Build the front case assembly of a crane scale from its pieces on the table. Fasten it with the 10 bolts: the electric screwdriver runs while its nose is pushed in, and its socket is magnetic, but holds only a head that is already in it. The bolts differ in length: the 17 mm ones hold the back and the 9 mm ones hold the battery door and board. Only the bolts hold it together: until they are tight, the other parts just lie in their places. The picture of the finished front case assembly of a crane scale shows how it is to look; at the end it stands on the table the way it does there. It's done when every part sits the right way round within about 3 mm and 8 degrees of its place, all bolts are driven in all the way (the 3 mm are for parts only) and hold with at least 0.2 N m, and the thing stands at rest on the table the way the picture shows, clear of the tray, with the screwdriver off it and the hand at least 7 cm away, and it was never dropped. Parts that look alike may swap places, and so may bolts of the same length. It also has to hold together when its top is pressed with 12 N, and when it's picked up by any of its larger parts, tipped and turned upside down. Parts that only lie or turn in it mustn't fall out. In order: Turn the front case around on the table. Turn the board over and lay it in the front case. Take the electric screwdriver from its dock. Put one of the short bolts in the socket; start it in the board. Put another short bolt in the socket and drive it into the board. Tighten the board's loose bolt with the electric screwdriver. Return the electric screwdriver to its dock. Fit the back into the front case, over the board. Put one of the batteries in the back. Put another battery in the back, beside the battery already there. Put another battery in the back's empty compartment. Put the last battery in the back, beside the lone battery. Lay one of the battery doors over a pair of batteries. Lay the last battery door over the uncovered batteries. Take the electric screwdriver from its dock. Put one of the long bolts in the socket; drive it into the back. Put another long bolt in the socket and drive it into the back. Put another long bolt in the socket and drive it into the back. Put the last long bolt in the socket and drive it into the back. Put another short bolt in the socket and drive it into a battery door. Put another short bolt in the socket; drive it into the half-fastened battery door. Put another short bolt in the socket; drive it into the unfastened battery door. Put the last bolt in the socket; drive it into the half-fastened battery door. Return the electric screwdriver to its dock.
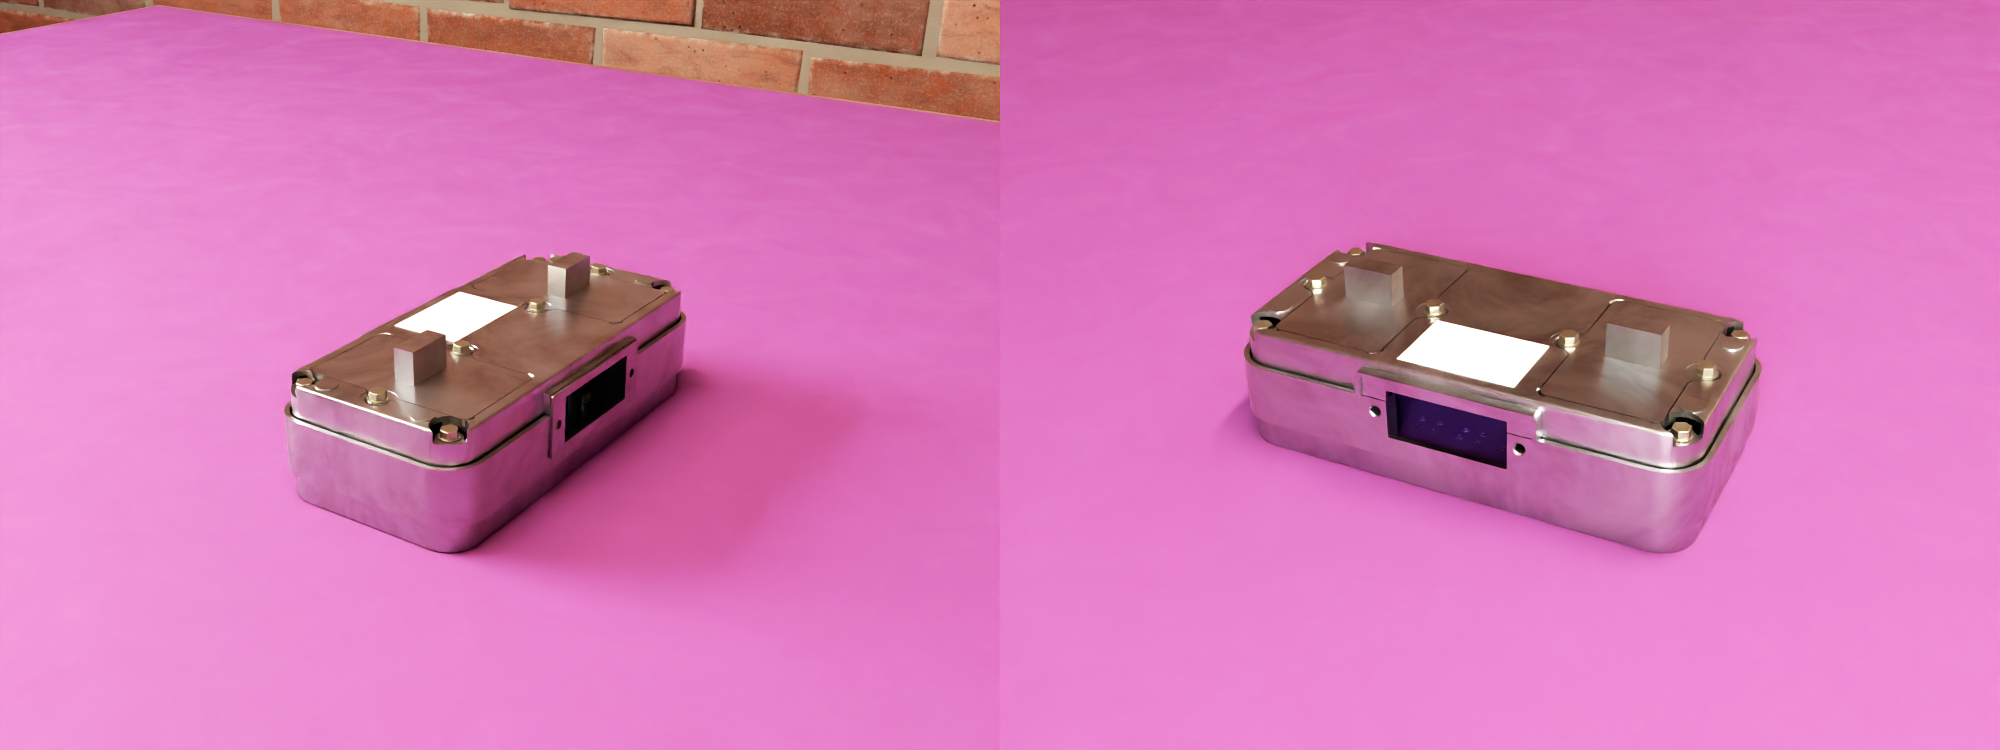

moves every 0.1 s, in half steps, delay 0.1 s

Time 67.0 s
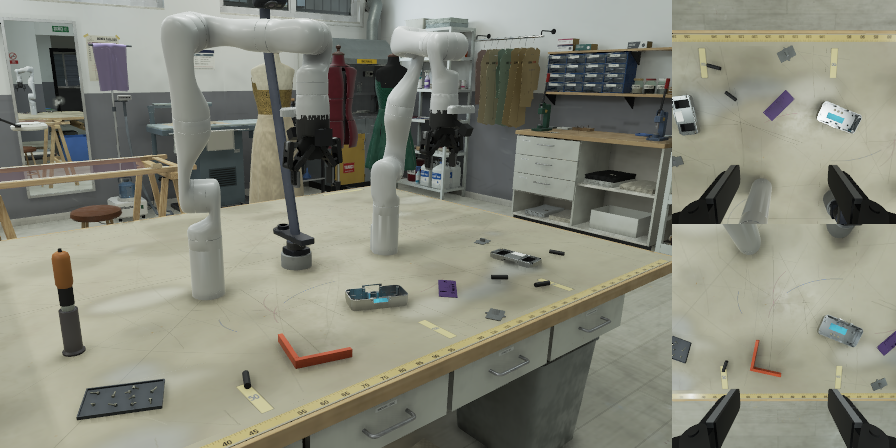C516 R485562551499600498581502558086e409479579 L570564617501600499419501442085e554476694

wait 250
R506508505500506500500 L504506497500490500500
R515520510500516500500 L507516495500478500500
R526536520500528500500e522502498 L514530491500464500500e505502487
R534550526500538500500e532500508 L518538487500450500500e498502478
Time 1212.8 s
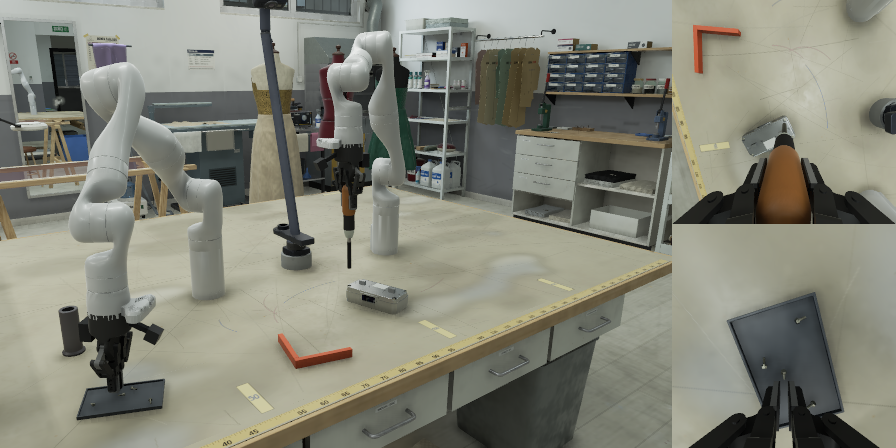C516 R389644477495600502494502400008e383508531 L505584592501600497454503589036e524482667

R500508500
R500510500
R500510500
R500512500
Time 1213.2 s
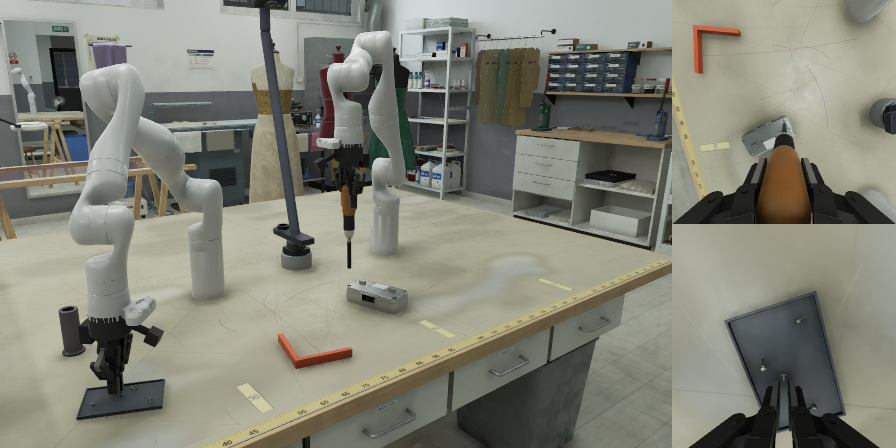C516 R389646476495600502494502400008e383510530 L505584593501600497454503589036e524482667

R500508500
R500506500
hold
hold
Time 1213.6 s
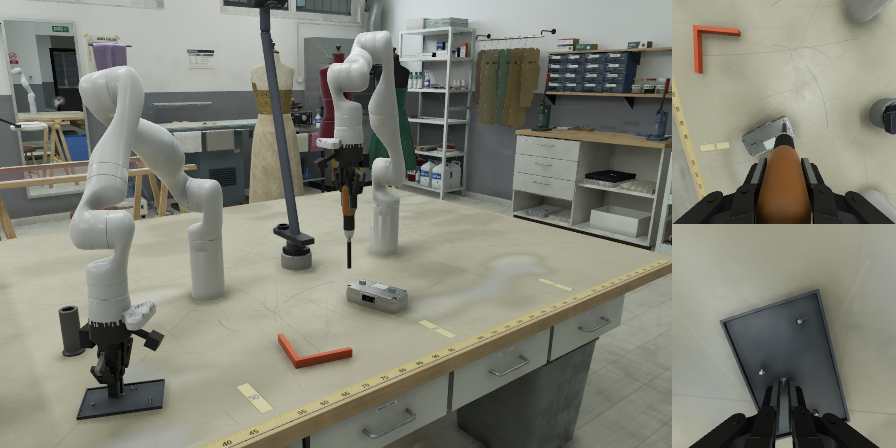C516 R389647476495600502494502400008e383510530 L505584593501600497454503589036e524482667

hold
hold
Re508498497
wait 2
R500502500
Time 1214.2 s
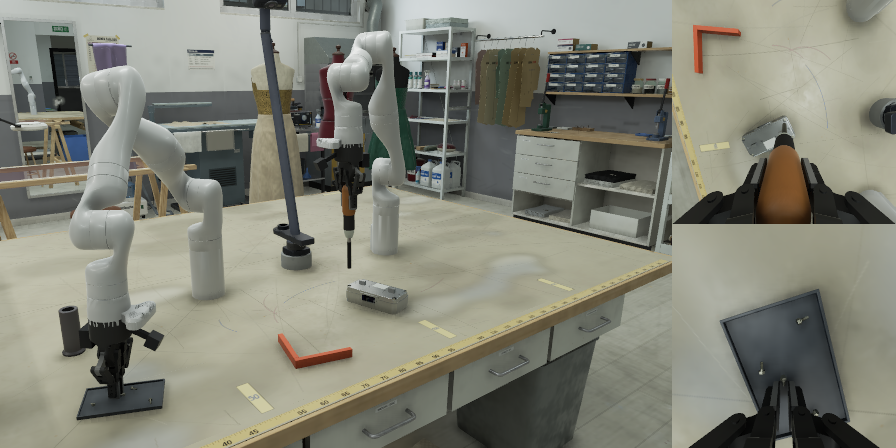C516 R389647476496600502494502400008e383510530 L505584593501600497454503589036e524482667

hold
hold
R500502500500500500495
hold
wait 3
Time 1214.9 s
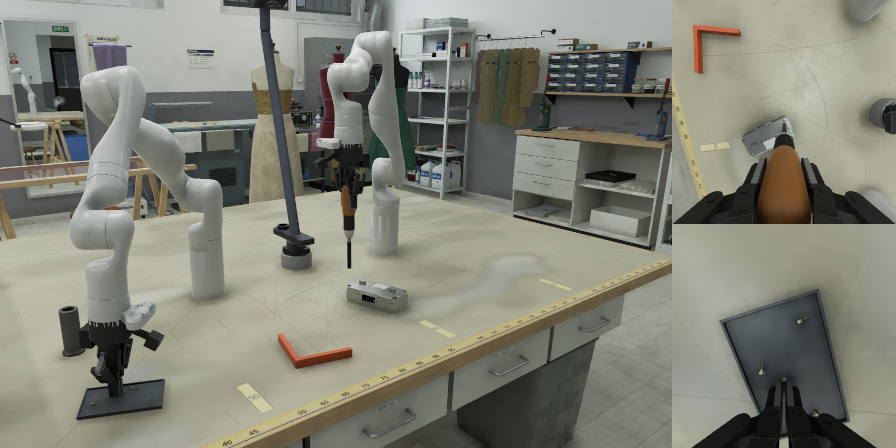C516 R389647476496600502494502400002e383510530 L505584593501600497454503589036e524482667

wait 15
R500498500
R500492500
R500482500
R501474498
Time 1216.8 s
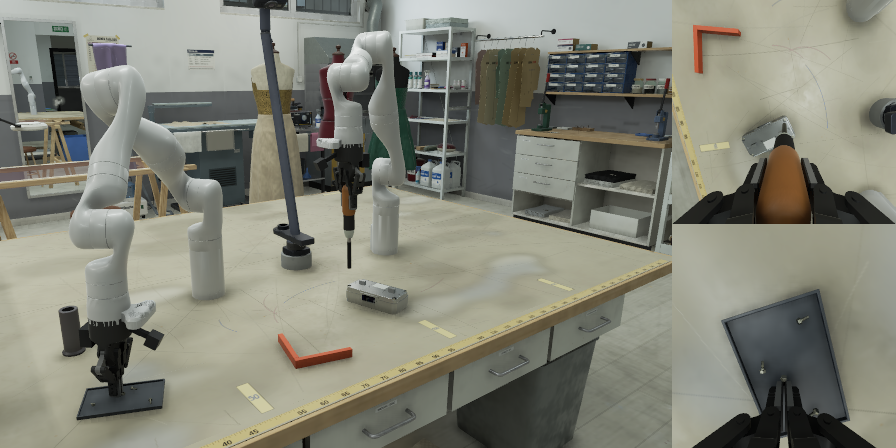C516 R389645477496600502494502400002e384509531 L505584593501600497454503589036e524482667

R500472500
R500474500
R498482499
hold
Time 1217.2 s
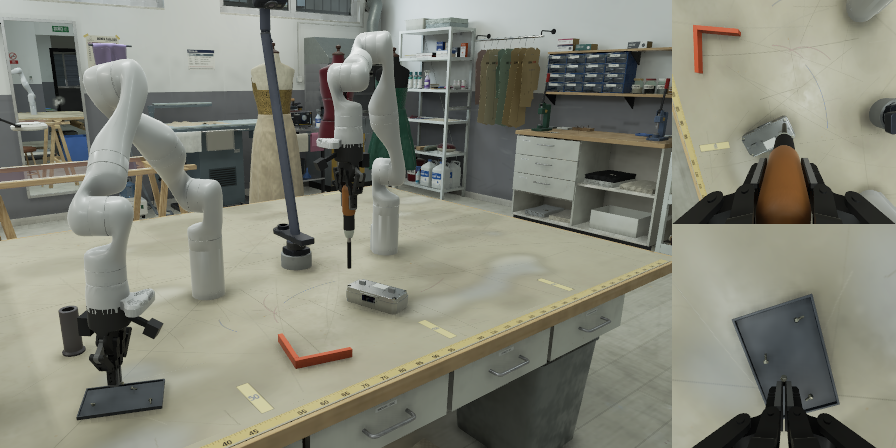C516 R389640476496600502494501400002e384506533 L505584592501600497454502589036e524482667

R500500500
hold
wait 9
R500498500
R504486502499500497500
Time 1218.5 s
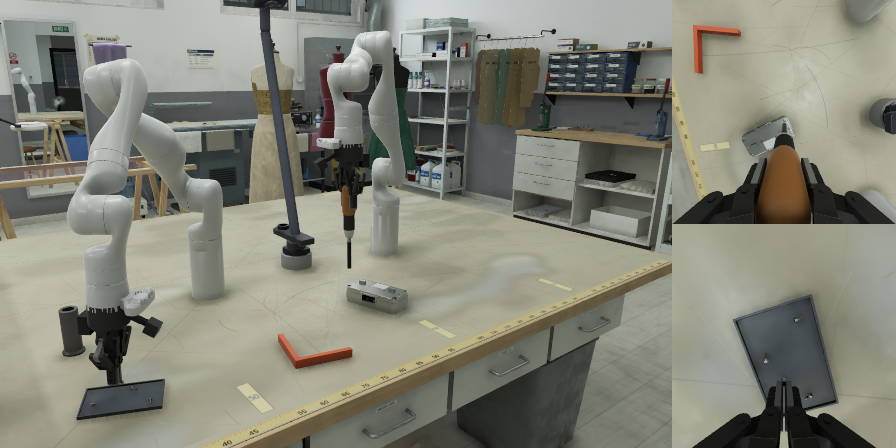C516 R389640477496600502494502400002e384506533 L505584593501600497454503589036e524482667

R509476509499498493500
R527480530500492478500
R551494553501486460500
R565500565501482451500
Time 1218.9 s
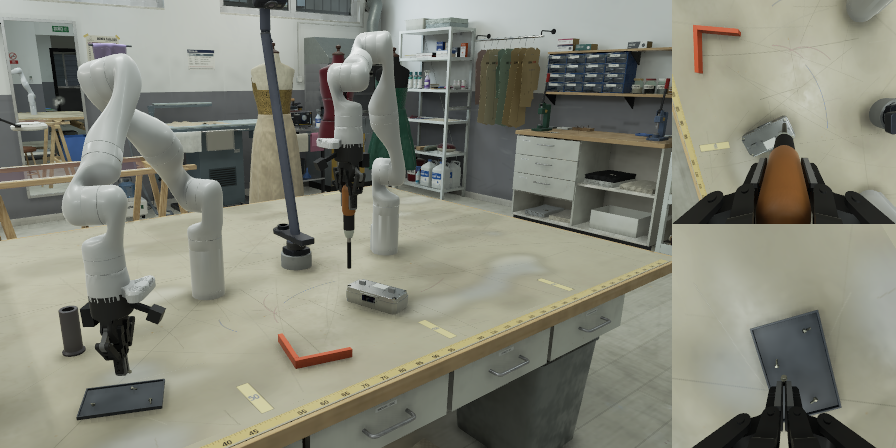C516 R395637483511599502500502400002e374504539 L505584592501600497454502589036e524482667

R571498568502480445500
R574500574505480442500
R575500577509480439500
R581498578511478440500
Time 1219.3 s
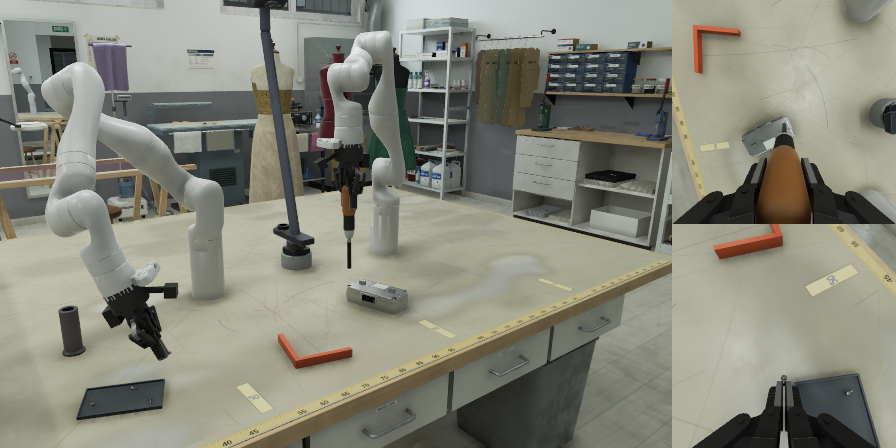C516 R410637498548587510516502401002e350514545 L505584593501600498454502589036e524482667

R577498578512478441500
R579498579512478446500
R576498580514480451500
R578498581516478456500
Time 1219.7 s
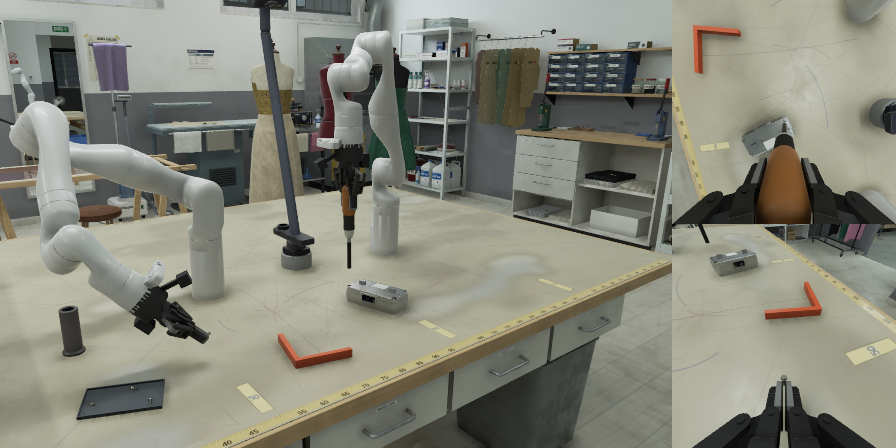C516 R425637512572565524530501405002e335531545 L505584593500600497454503589036e525482667

R571500580515478463500
R573500581514478469500
R573498581511478474500
R574498579511478479500
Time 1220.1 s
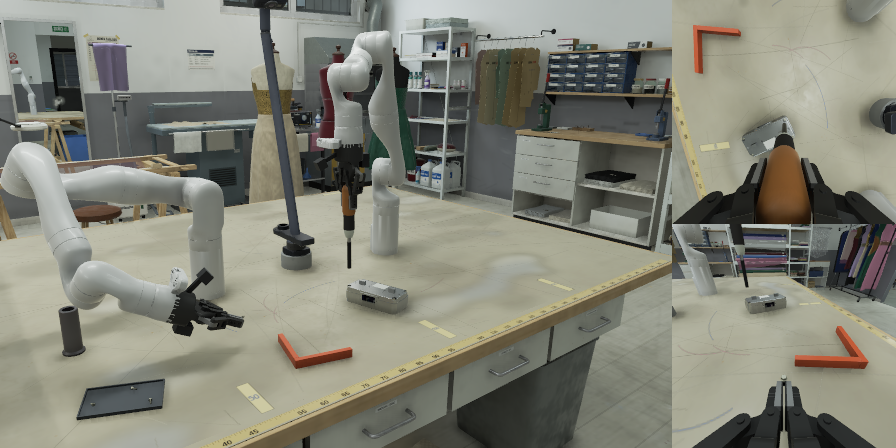C516 R441637529581542542546501411002e329552538 L505583593501600497454503589036e525482667

R572500578510478485500
R570502577508478488500
R570500579506478492500 L498498499
R570500579503478495500e563522443 L490496493
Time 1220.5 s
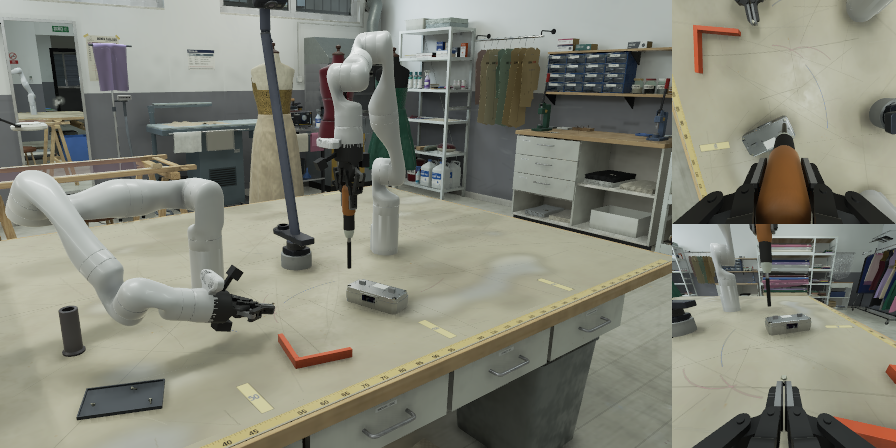C516 R459638548575529559562501421002e338568525 L505583592501600497454503589036e524482667

R571500580501480498500 L479496484
R570502579500480500500 L461494475
R570500577500480500500 L449494464
R565500570500480500500 L441494458501500503500
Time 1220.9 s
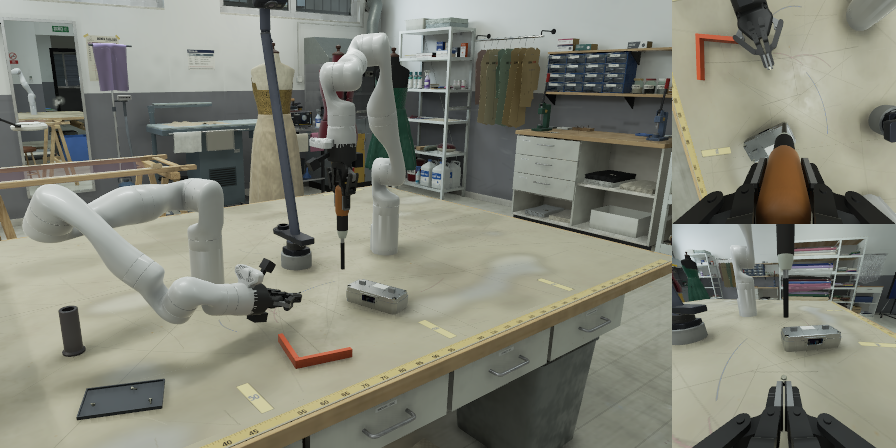C516 R475638565565527571573501432002e356572512 L497582587501600497454503589036e520485662

R557502563499482502500 L442500459
R543502547497488501500 L457508471
R530500534500492500500 L474516484
R517500515500496500500 L491514491
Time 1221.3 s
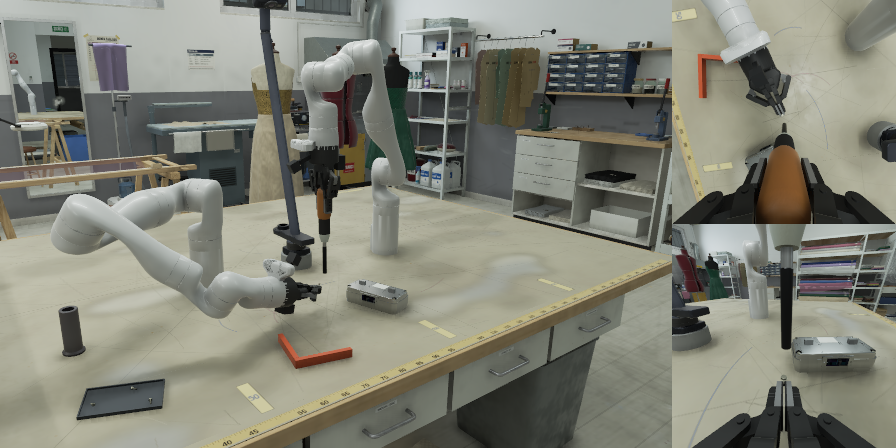C516 R484638576558528577580501440002e369574506 L488584581500600498454501589036e515489655

hold
hold
hold
hold
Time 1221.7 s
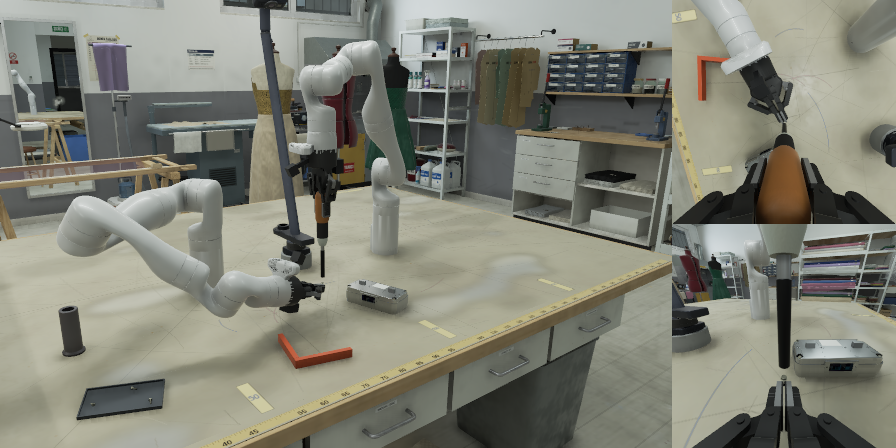C516 R485638577557528578581501441002e373574505 L487585580499600498454501589036e515490654

hold
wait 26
L500498500500512500500
L498500499500526500500
L499500497500534500500
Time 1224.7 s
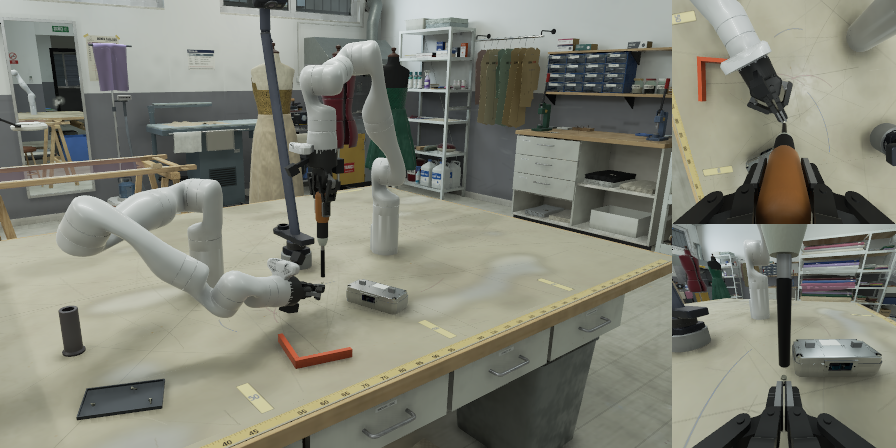C516 R485638577557528577580501441002e373574505 L487585580499600498457501590036e515490654

L498500499500534500500
L498500499500534500500
L500500500500534500500
L503500499500534500500
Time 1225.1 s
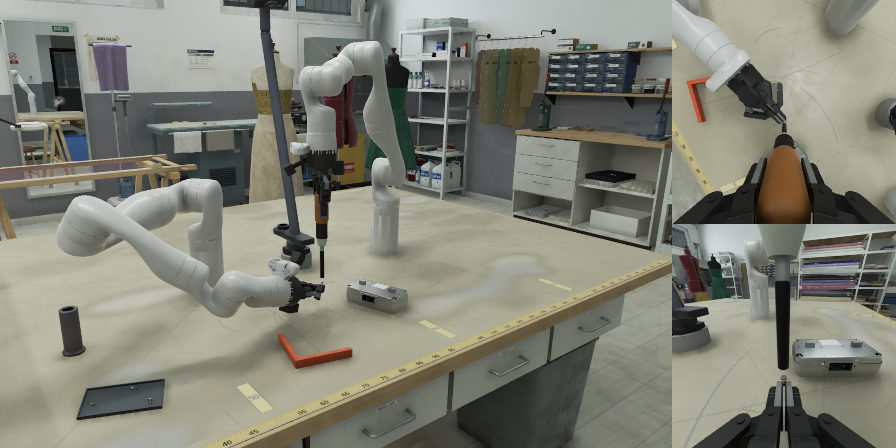C516 R485638577557528577580501441002e373574505 L487586580499600498485502599036e517490652

L500500500500534500500
L497500501500534500500
L500500500500534500500
L503500499500534500500
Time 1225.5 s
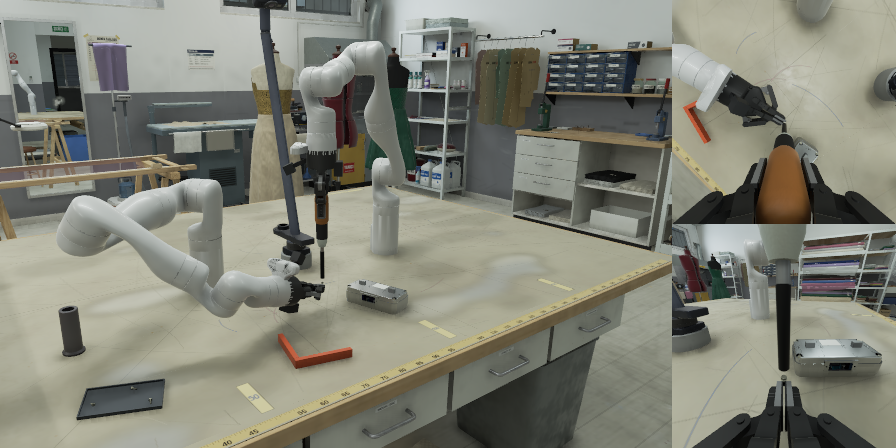C516 R485638577557528577580501441002e373574505 L487586580499600499510501599036e518490651

L500500500499534502500
L497500501499534502500
L500498500500534500500
L500498500500536500500
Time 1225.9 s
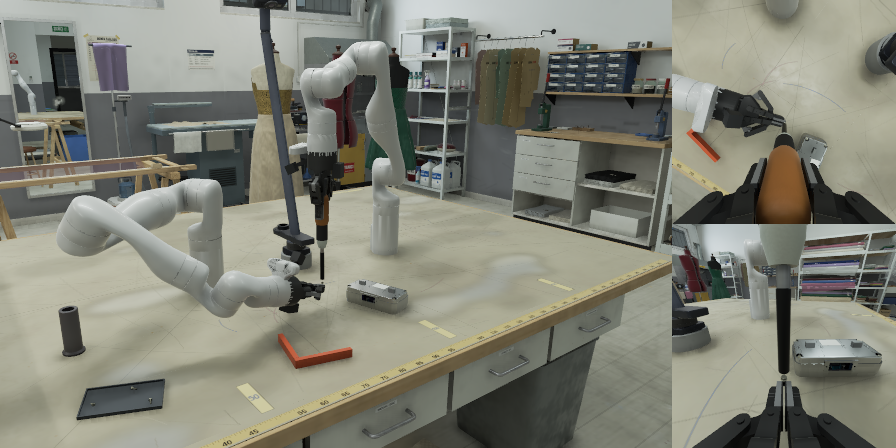C516 R485638577557528577580501441002e373574505 L487587580498600499536502593036e520490651

L500500500500534500500
L500500500498522499500
hold
L500496500500502500500
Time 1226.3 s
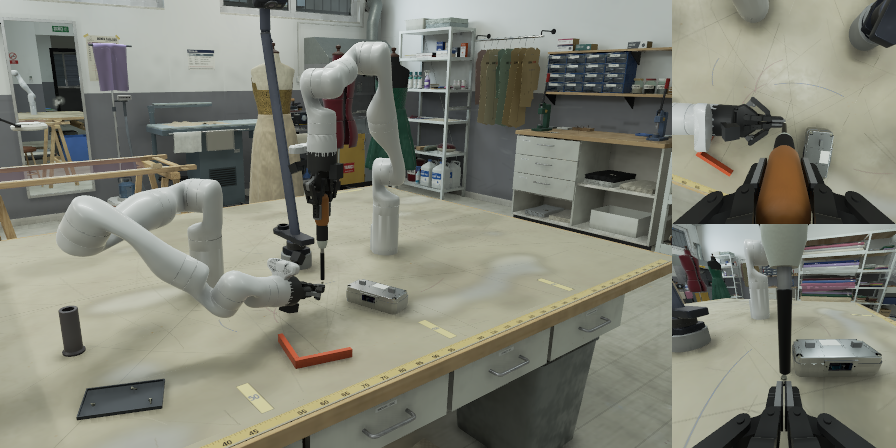C516 R485638577557528577580501441002e373574505 L487587581498600499554502584036e521490651

hold
hold
hold
hold
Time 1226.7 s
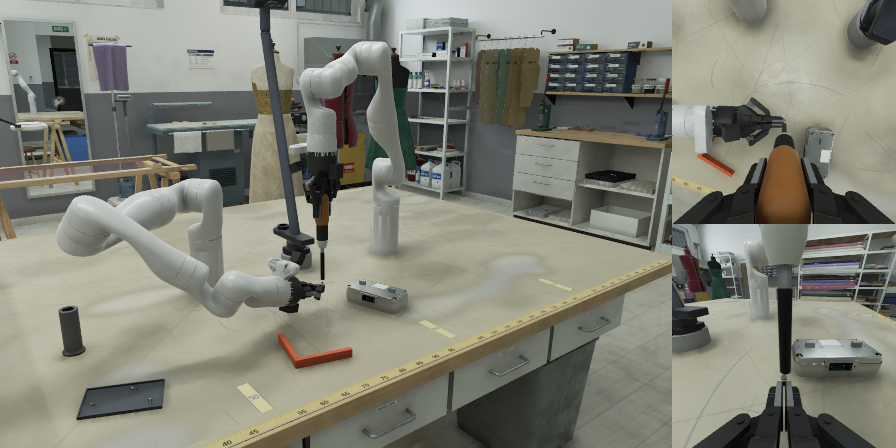C516 R485638577557528577580501441002e373574505 L487587580498600499554502584036e521490650

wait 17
L499502502
L497504505498500499500
L497506505
L499504502
L501506498
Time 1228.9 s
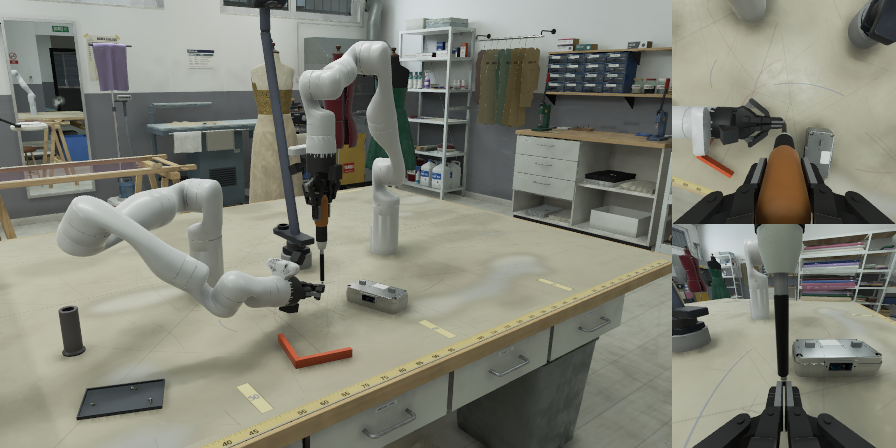C516 R485638577557528577580501441002e373574505 L486588581498600498554502584036e521490651

L500504500
hold
L500500500
hold
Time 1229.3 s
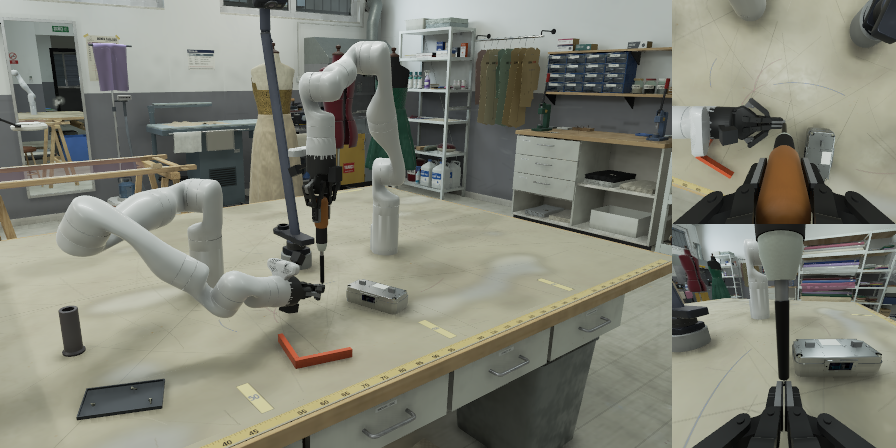C516 R485638577557528577580501441002e373574505 L486589581499600498554502584036e521490651

hold
hold
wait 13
L500500500500488500500
L500500500500472500500
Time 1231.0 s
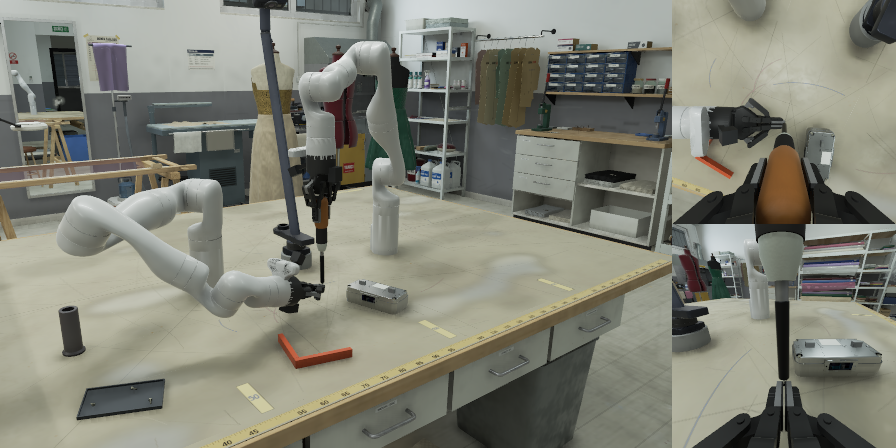C516 R485638577557528577580501441002e373574505 L486589581499600499553502585036e521490651

L500500500500464500500
L497498501498464499500
L497498501500464500500
L500498500500464500500
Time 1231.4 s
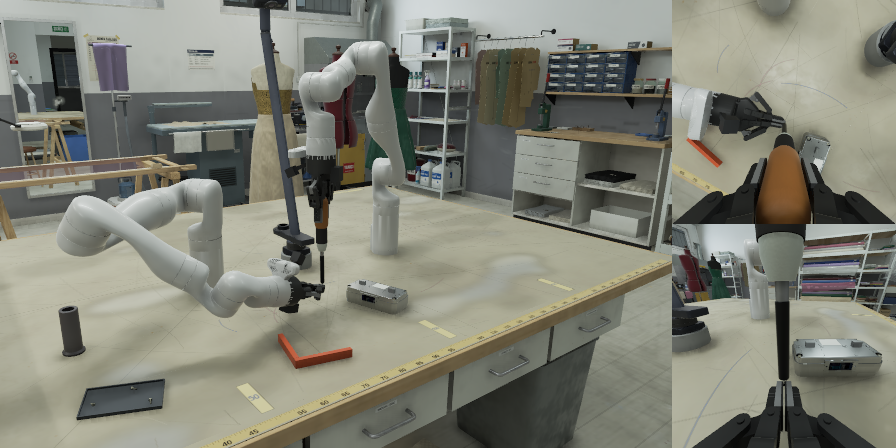C516 R485638577557528577581501441002e373574505 L486589581499600498530502596036e518490652

R500500500 L501500498500464500500
L498498499500464500500
L498496499500464500500
L501496498500464500500
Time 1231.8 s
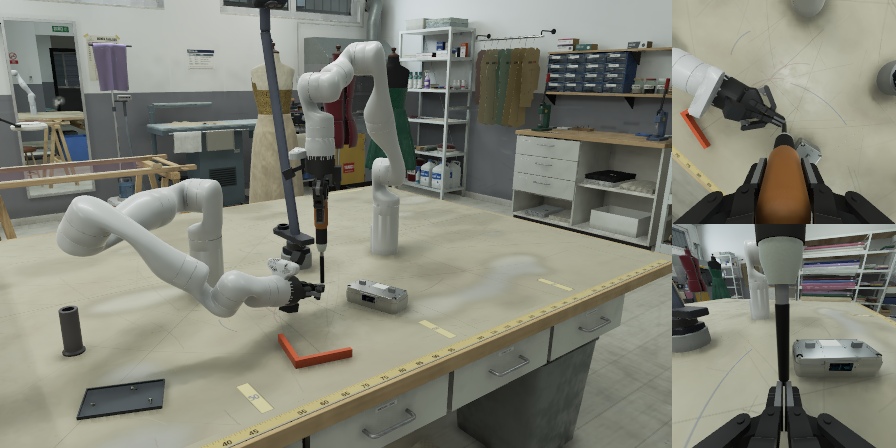C516 R485638577557528578581501441002e373574505 L486589581500600498506502600036e517490652

L500496500500464500500
L500498500500464500500
L500498500500464500500
L498496499500464500500
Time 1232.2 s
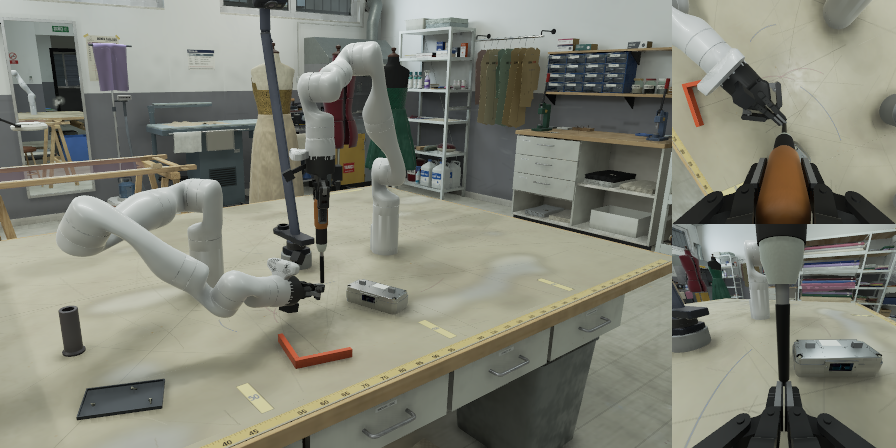C516 R485638577557528578581501441002e373574505 L486589581500600498475502597036e515490653

L501496498500464500500
L501496498500464500500
L501498498500468500500
L498498499501490498500
